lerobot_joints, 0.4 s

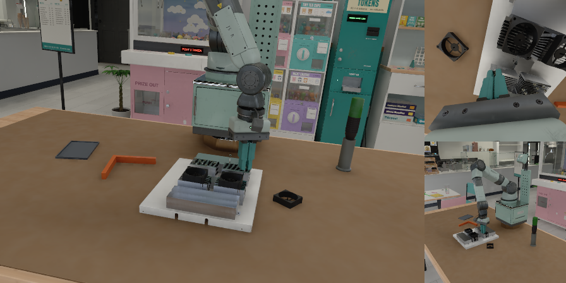R joints 11 52 36 122 -69 30 -127, 376 94 82, 1 0 -100, 44 -90 0, 6. Camera 1210 152 428, -93 -17 -33, -20 98 7
{"j1.pos": 11.4, "j2.pos": 52.3, "j3.pos": 36.1, "j4.pos": 122.0, "j5.pos": -69.5, "j6.pos": 29.7, "j7.pos": -127.4, "grip.pos": 7}

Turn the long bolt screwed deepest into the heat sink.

{"j1.pos": 13.2, "j2.pos": 53.6, "j3.pos": 38.5, "j4.pos": 121.8, "j5.pos": -71.4, "j6.pos": 31.5, "j7.pos": -141.1, "grip.pos": 0}
